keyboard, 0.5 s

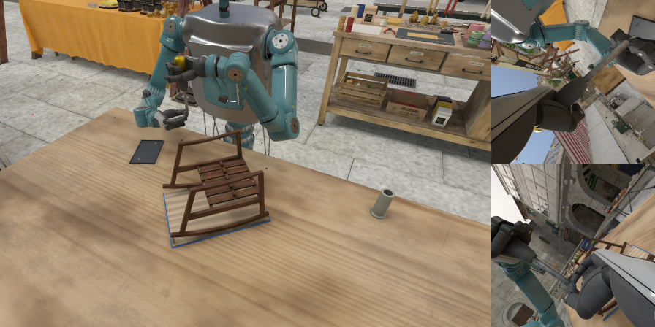R -182 471 805, 97 -24 7, 7 -2 -100, 0, tips 18 40 106, 19 53 108, 6 44 65. L -240 318 774, -89 3 -46, 46 1 -89, 0, tips 35 -63 103, 20 -36 69, 5 -35 68. Base. Camera 678, 1 65 76, 100 -1 0

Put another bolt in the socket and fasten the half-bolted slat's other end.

R> f11 w1
